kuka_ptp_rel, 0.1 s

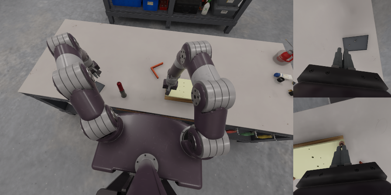R joints -16 47 34 85 0 14 16, 425 -83 130, -1 0 -100, 0 100 0, 5. L joints 37 48 33 67 6 28 12, 447 461 174, 8 0 -100, -81 59 -7, 8. Torso joints 848. Base. Camera 1 11 940, 39 6 -92, 16 -99 0

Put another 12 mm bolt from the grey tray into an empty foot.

R: PTP_REL {A1 0.02, A2 0.00, A3 0.01, A4 0.01, A5 0.03, A6 -0.02, A7 -0.06}
R: GRIP(0.1)
L: PTP_REL {A1 1.00, A2 5.52, A3 -1.36, A4 -4.42, A5 -1.69, A6 -0.72, A7 -1.14}
L: GRIP(9.1)
